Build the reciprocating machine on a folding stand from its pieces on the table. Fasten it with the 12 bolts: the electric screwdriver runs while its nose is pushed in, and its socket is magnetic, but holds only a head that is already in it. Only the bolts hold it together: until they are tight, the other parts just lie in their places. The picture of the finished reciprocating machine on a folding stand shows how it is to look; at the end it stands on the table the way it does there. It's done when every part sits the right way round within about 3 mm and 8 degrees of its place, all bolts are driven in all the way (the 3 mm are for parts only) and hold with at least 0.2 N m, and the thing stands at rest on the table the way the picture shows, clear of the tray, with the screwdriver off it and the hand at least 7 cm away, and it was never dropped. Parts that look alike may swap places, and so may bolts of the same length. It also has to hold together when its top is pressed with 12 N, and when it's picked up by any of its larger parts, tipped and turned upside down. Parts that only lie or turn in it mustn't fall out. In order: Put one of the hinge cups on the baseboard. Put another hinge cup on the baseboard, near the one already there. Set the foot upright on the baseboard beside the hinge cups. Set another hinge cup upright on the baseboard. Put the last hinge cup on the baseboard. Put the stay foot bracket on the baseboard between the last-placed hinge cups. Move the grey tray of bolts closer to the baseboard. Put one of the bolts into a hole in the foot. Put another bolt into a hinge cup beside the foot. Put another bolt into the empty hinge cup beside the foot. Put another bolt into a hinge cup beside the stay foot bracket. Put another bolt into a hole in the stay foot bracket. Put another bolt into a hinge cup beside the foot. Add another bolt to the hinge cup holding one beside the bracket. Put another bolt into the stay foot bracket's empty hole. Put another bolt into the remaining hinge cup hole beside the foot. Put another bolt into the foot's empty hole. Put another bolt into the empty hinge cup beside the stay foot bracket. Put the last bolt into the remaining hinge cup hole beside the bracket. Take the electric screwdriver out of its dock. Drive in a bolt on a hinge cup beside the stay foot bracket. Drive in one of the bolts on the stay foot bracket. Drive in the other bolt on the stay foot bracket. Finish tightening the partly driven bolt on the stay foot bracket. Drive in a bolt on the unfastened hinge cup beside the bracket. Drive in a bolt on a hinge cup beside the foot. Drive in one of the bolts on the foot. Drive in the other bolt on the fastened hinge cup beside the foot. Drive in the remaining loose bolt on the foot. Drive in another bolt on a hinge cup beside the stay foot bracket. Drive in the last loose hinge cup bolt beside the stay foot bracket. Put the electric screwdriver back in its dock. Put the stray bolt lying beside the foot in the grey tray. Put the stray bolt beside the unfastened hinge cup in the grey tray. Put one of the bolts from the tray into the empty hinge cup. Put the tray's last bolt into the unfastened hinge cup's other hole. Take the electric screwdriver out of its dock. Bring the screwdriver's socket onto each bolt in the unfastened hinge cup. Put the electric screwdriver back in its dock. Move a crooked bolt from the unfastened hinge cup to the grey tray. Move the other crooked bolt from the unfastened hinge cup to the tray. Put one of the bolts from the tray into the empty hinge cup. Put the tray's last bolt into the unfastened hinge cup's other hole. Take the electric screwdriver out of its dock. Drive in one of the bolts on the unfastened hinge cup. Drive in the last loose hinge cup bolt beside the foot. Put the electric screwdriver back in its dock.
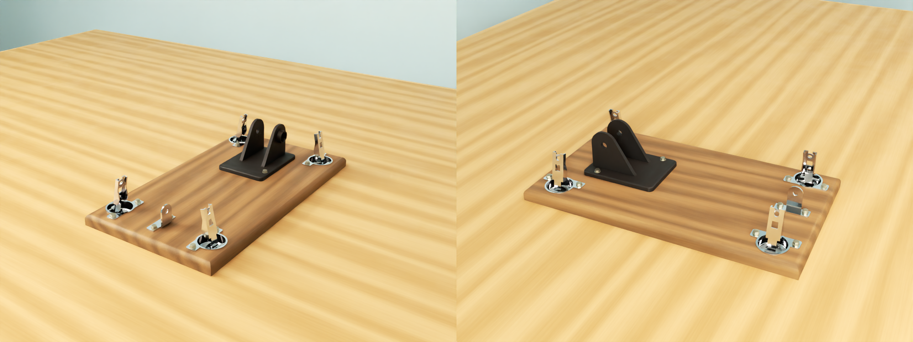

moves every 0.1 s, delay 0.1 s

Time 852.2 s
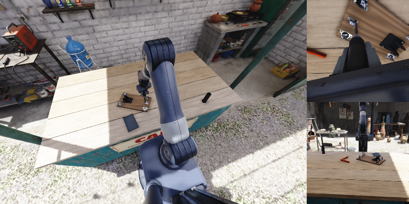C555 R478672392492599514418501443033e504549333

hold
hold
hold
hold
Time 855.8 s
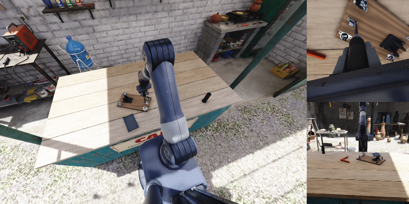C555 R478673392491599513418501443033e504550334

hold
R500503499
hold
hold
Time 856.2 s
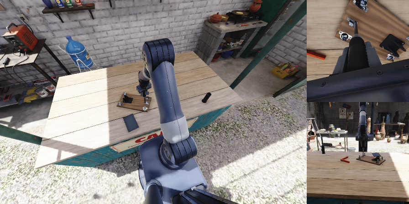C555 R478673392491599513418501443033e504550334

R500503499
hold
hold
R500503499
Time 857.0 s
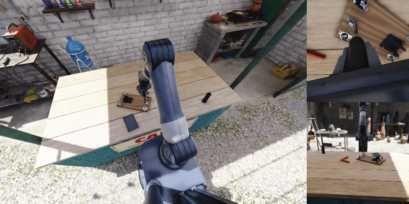C555 R478673392491599514418501442033e504550334

hold
hold
hold
hold
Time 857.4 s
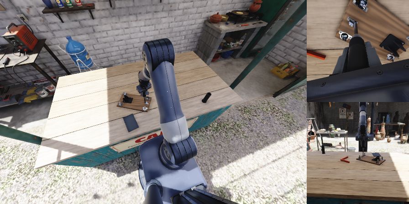C555 R478673392491599514418501443033e504550334

hold
hold
hold
hold
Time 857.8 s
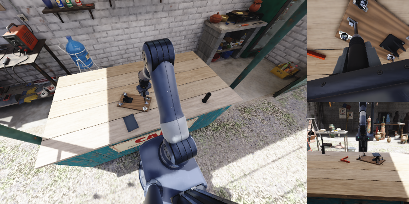C555 R478673392491599514418501443033e504550334

hold
hold
hold
hold
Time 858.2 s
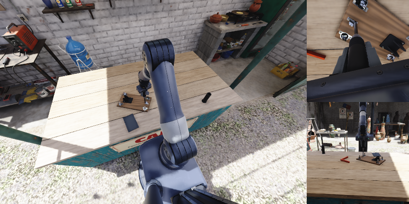C555 R478673392491599514418501443033e504550334

hold
hold
hold
hold
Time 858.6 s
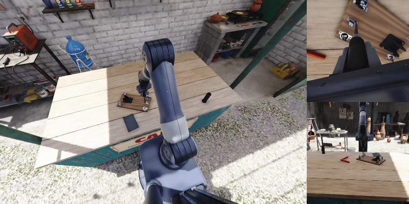C555 R478673392491599514418501443033e504550334

hold
hold
hold
hold
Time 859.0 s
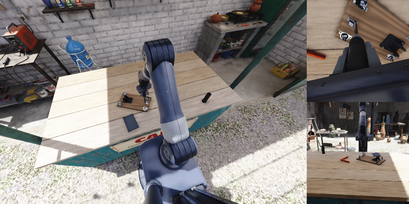C555 R478673392491599514418501443033e504550334

hold
hold
hold
hold
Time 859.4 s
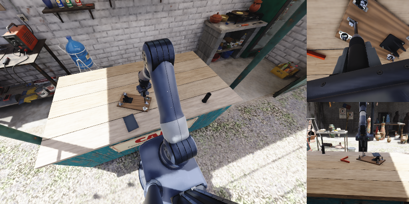C555 R478673392491599514418501443033e504550334

hold
hold
hold
hold
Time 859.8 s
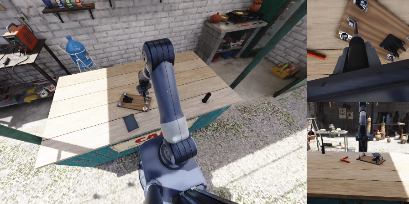C555 R478673392491599514418501443033e504550334

hold
hold
hold
R501501498500500501500
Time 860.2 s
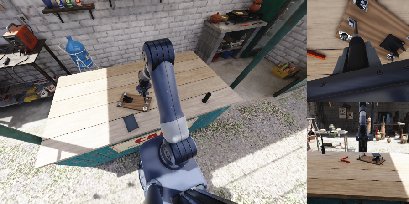C555 R478673392491599514418501443033e504550334

R502499497501500502500
R505498495503500505500
R508499493505500507500
R510500491506500509500
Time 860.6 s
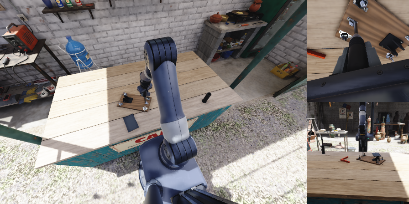C555 R480672390487598517418499442033e505548333

R511501489507500510500
R510502489507500509500
R509502490505500507500
R509503491503500506500
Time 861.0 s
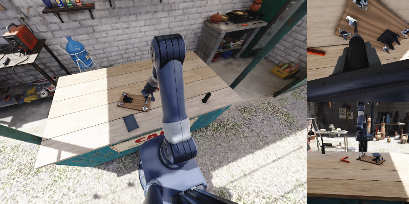C555 R484673387473592530419495442033e510545331

R510503490503500506500
R509504489503500506500
R509504490503500505500
R507503491502499504500
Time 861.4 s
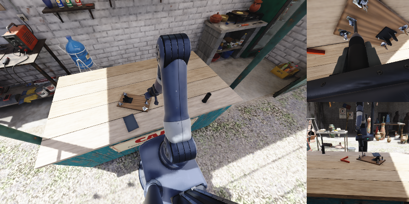C555 R487674384464586537419491442033e515545332

R506502493502499502500
R504500494
R503498496
R501497498
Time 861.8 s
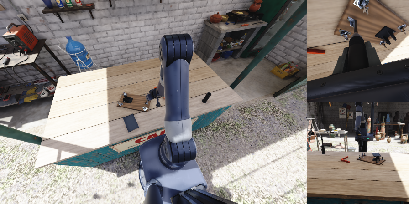C555 R489674382461584539420490441033e517545333

R501494499
R501491499499501500500
R501489499499501499500
R501488500
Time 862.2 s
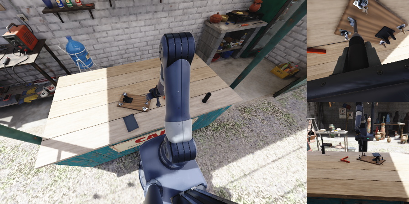C555 R489671382462585538420490441033e517543330

R502487500
R501488500499500499500
R500489501
R499490502499500498500
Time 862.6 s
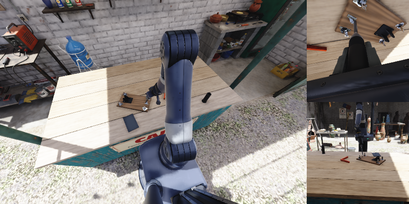C555 R490667382463586537419491442033e518540326

R499490502498500498500
R498491503497500498500
R498492503498500497500
R498492503498500497500
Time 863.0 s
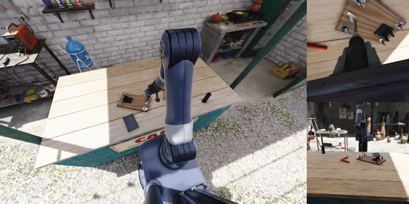C555 R489663384467588534419491442033e517538323

R497492503497500497500
R497492504496500496500
R497492505496500495500
R496491506495500495500
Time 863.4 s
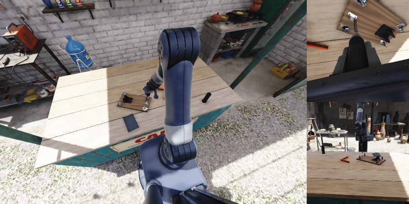C555 R488660385472592529419494442033e516537321

R496492507494500494500
R496494508493500492500
R495496508493500492500
R495498507494500493500
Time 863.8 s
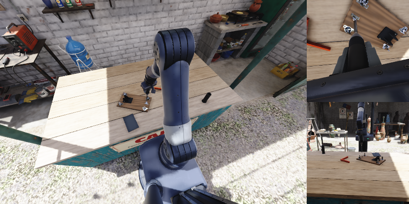C555 R486658389483597520418497442033e513538322

R497501506495500494500
R499505504497500496500
R500506501499500498500
hold
